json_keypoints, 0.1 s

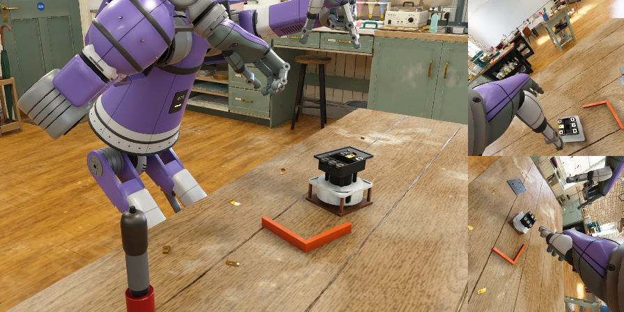R 449 -259 1052, 41 -23 -88, 41 91 -5, 0, tips 64 95 80, 23 80 105, 4 84 111, -13 78 106. L 484 -25 1132, 0 0 -100, -100 0 0, 72, tips 15 12 123, 15 -105 124, 6 -44 74, -10 -40 66. Base. Camera 888 -944 1254, -54 77 -36, 82 57 0
{"right": {"points": [400.2, -231.3, 1158.4, 444.9, -268.3, 1052.9, 453.1, -250.1, 1051.9], "thumb": [64.4, 95.4, 80.2], "index": [22.8, 80.4, 105.0], "middle": [4.5, 84.0, 110.6], "ring": [-13.4, 78.4, 105.7]}, "left": {"points": [483.9, -24.3, 1252.4, 437.8, -24.6, 1132.5, 529.5, -24.9, 1132.3], "thumb": [15.1, 12.3, 123.0], "index": [15.0, -105.2, 123.8], "middle": [6.0, -43.5, 74.3], "ring": [-9.7, -40.5, 66.0]}, "base": [0.0, 0.0, 0.000]}

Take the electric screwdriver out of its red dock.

{"right": {"points": [391.4, -265.9, 1155.5, 444.1, -308.2, 1055.8, 452.5, -290.0, 1054.6], "thumb": [64.1, 95.5, 80.6], "index": [22.9, 80.5, 105.0], "middle": [4.5, 84.1, 110.7], "ring": [-13.3, 78.5, 105.7]}, "left": {"points": [483.7, -24.6, 1252.5, 437.8, -24.8, 1132.6, 529.2, -25.1, 1132.4], "thumb": [15.0, 12.0, 123.1], "index": [15.8, -105.7, 124.2], "middle": [6.0, -43.8, 74.3], "ring": [-9.9, -40.3, 65.8]}, "base": [0.0, 0.1, 0.000]}
